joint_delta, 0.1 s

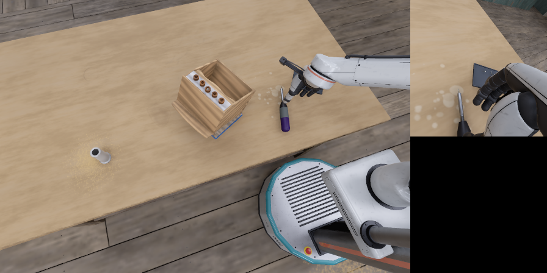R joints -34 11 115 -54 67 95, 522 196 96, -3 14 -99, 53 -84 -14, 56, tips 21 27 177, 30 105 178, 5 105 178, -18 106 172, -39 109 155. Torso joints 415. Base. Camera 198 706 838, 32 -14 -94, -32 -95 3

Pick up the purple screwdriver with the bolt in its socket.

R483529466515601588500t500501500i500500500m500500500r500500500l500500500
